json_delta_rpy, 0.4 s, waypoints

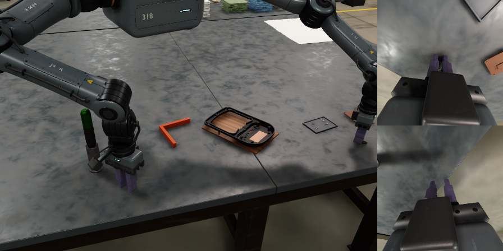R 382 -291 91, 0 0 -100, 86 51 0, 22. L 504 573 12, 1 0 -100, -41 91 0, 12. Base. Camera 1062 -492 758, -71 42 -56, 50 86 0

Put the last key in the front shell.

{"right": {"position": {"x": -0.5, "y": -0.3, "z": 0.0}}, "left": {"position": {"x": -1.3, "y": 0.6, "z": 63.2}, "rotation": {"roll": 0.2, "pitch": -0.1, "yaw": 0.0}, "grip": 0.10}, "base": {"forward": -0.6, "left": -1.2, "turn_left": 0.0}}
